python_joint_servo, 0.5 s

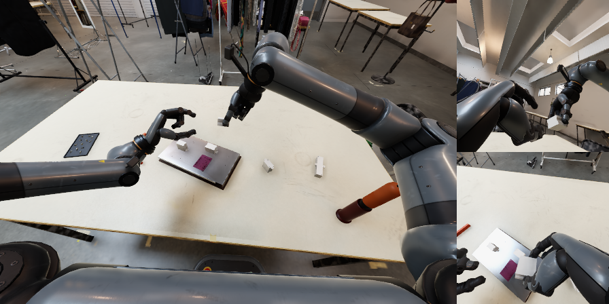R joints 69 49 -49 112 85 -86 98, 524 22 221, -43 51 -74, 81 -14 -57, 16, tips 17 23 123, 25 68 125, 6 45 63, -14 43 56. L joints 57 98 -89 138 88 46 30, 497 136 229, 31 -92 -24, -71 -6 -71, 20, tips 17 -21 123, 26 -71 125, 6 -44 75, -13 -40 67. Torso joints 552. Base. Camera 127 4 542, 64 2 -77, 4 -100 0
right.servo_j([1.211, 0.848, -0.859, 1.947, 1.490, -1.500, 1.716])
right.gripper.move(0.016)
right.move_thumb(0.017, 0.023, 0.123)
right.move_index(0.025, 0.068, 0.125)
right.move_middle(0.006, 0.045, 0.063)
right.move_ring(-0.014, 0.043, 0.056)
left.servo_j([1.002, 1.715, -1.554, 2.415, 1.530, 0.805, 0.520])
left.gripper.move(0.020)
left.move_thumb(0.017, -0.021, 0.123)
left.move_index(0.026, -0.071, 0.125)
left.move_middle(0.006, -0.044, 0.075)
left.move_ring(-0.013, -0.040, 0.067)
torso.move(0.552)
base.move(0.000, 0.000, 0.000)

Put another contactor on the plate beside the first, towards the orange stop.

right.servo_j([1.238, 0.798, -0.896, 1.927, 1.459, -1.514, 1.749])
right.gripper.move(0.001)
right.move_thumb(0.018, 0.035, 0.120)
right.move_index(0.024, 0.055, 0.121)
right.move_ring(-0.013, 0.042, 0.057)
left.servo_j([1.008, 1.655, -1.539, 2.403, 1.592, 0.794, 0.460])
left.gripper.move(0.021)
left.move_thumb(0.016, -0.020, 0.123)
left.move_index(0.026, -0.072, 0.125)
left.move_ring(-0.013, -0.041, 0.066)
